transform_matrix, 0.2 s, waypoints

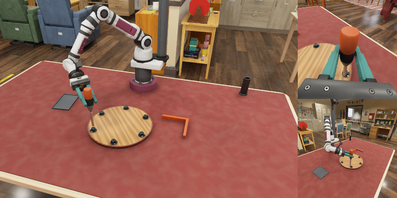R 484 -92 167, 62 69 -37, 74 -67 -1, 34. Camera 1225 368 724, -81 -22 -54, -27 96 1
matrix: 0.252 0.744 0.618 0.484 0.271 -0.668 0.693 -0.092 0.929 -0.007 -0.370 0.167; gripper: 0.034

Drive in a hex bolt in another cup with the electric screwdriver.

matrix: 0.252 0.744 0.618 0.486 0.272 -0.668 0.693 -0.094 0.929 -0.006 -0.371 0.165; gripper: 0.025
